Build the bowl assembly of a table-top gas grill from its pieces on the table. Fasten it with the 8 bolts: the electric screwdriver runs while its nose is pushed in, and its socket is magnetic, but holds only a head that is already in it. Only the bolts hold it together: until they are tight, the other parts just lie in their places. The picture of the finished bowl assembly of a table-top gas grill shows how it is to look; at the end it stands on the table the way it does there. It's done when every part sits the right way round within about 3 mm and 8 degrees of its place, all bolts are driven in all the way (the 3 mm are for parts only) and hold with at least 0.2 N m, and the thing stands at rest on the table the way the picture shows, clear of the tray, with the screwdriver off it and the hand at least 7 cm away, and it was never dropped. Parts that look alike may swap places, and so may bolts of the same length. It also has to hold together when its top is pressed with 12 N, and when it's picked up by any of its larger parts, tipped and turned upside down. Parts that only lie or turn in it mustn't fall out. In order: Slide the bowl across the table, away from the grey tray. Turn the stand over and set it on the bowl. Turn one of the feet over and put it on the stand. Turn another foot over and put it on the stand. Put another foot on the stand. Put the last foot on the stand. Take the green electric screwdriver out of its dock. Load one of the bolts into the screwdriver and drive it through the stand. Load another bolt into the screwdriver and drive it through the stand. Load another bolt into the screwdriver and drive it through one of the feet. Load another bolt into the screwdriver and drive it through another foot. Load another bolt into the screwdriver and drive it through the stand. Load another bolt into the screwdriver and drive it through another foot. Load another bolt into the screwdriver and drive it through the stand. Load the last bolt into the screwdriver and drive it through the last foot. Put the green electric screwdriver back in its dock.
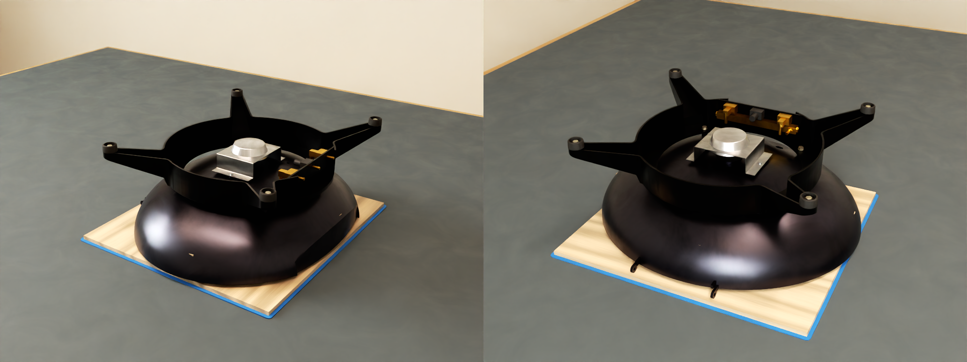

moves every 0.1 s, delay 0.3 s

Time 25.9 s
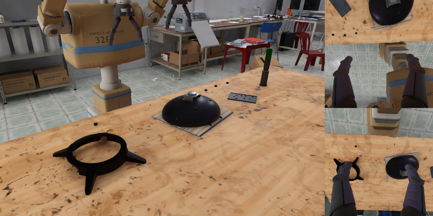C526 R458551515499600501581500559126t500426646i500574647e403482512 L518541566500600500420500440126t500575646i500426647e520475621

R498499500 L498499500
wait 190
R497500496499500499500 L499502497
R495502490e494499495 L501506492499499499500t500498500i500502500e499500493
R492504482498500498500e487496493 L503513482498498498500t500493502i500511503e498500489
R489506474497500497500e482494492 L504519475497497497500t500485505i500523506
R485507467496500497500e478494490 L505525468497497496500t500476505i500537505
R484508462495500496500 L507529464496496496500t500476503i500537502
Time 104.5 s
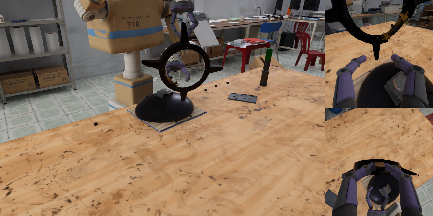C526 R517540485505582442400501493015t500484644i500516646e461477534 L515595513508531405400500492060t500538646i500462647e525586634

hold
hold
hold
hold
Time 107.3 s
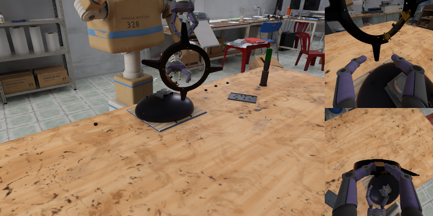C526 R517540485505582442400501492015t500484644i500516646e461477534 L516596512508531405400500492060t500538646i500462647e530583632

L504505480
R498498502 L503505481
L502504483
L501504486
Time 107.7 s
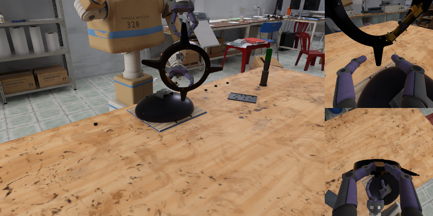C526 R517540484505582442400501492015t500484644i500516646e461477534 L518600503508531405400500492060t500538646i500462647e528581626

L501502490e498491486
L500501494
L500500498
L499499500
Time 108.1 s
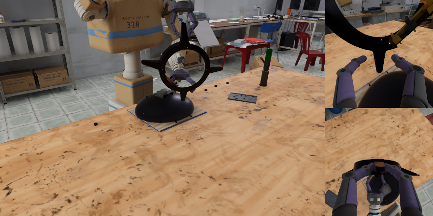C526 R517540484505582442400501492015t500484644i500516646e460477534 L519602496508531405400500492060t500538646i500462647e525577619

hold
hold
Rt500522490
Lt500499500i500501500
Lt500495500i500505500
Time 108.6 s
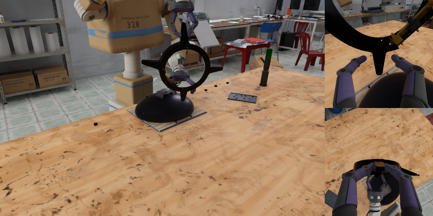C526 R517540485505582442400501492015t500484644i500516646e460477534 L519603494508531405400500492060t500538646i500462647e525576617

hold
Lt500495500i500505500
Lt500495500i500505500
Lt500495500i500505500
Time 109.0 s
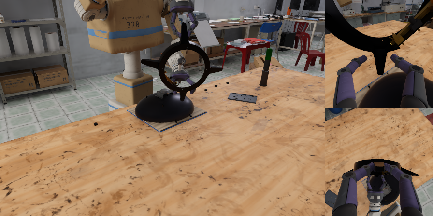C526 R517540484505582442400501492015t500484644i500515646e460477534 L519603494508531405400500492057t500537646i500463647e525576617

Lt500495500i500506500
Lt500495500i500506500
Lt500495500i500506500
Lt500495500i500506500
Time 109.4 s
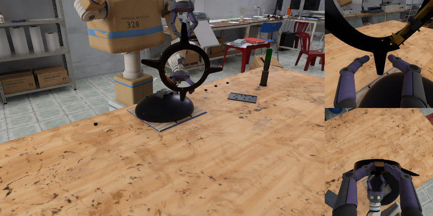C526 R517540484505582442400501492015t500484645i500515646e460477534 L519603494508531405400500492043t500529646i500470647e525576617

Lt500495500i500506500
Lt500495500i500506500
Lt500495500i500506500
Lt500499500i500503500
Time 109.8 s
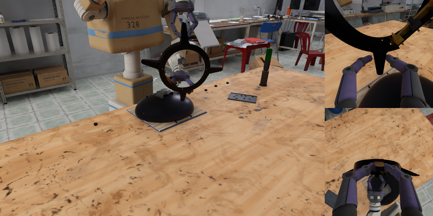C526 R517540484505582442400501492015t500484645i500515646e460477534 L519603494508531405400500492029t500523646i500477647e525576617

Lt500489496i500517493
Lt500479490i500531484
Lt500472486i500539477
Li500537478
Li500538478
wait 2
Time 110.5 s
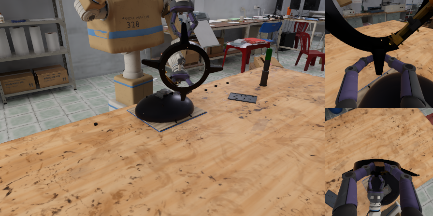C526 R517540484505582442400501493015t500484645i500515646e460477534 L519603494508531405400500492019t500518645i500483646e525576617

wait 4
R498499501500500501500
hold
hold
R499498502
hold
hold
R497499501 L499498504
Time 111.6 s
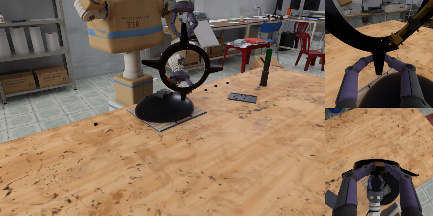C526 R517540484504582443400500493015t500484645i500515646e461477534 L519603494508531405400500492019t500518645i500483646e524576617

R496499501500501500500 L498497508499501500500e506501504
R495499500501501500500 L496496513
R493499499502502500500 L494494518499502500500
R491500497502503500500 L491492524499503500500
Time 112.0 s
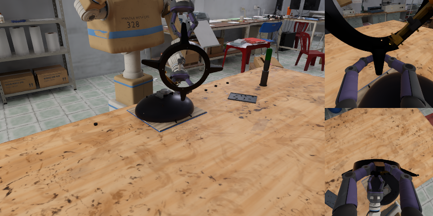C526 R517540484504582442400500493015t500484645i500515646e461477534 L519603495508531405400500492019t500518645i500483646e525576617

R490501496502503500500 L491491527498503500500
R489503496502503501500 L491490529498503500500
R488505496503503501500 L490488529498504500500e514507524
R487506496503503500500e495499494 L491487528498504500500
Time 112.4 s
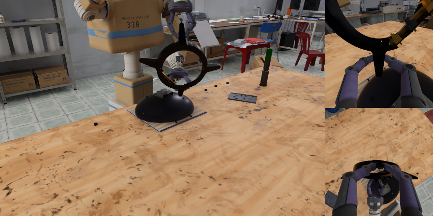C526 R514540483503583444400501496015t500484645i500515646e460477533 L516601503505530405400500495019t500518645i500483646e528579623

R487506497503503500500 L492486526497504500500
R485506498502504500500 L491484526497503500500
R485508499502504500500t500523489 L491483526497503500500
R485509499502503500500 L492481526497504500500
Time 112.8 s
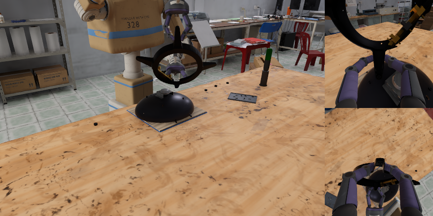C526 R510543481500585448400501500015t500484645i500515645e457476530 L513597514500529404400500500019t500518645i500483646e533583634

R486510499503503500500 L493481525497504500500
R485511500503503500500 L493480524497504501500e512497517
R485513501503504500500 L493480523498504501500
R485513503502503500500 L494480522498503500500
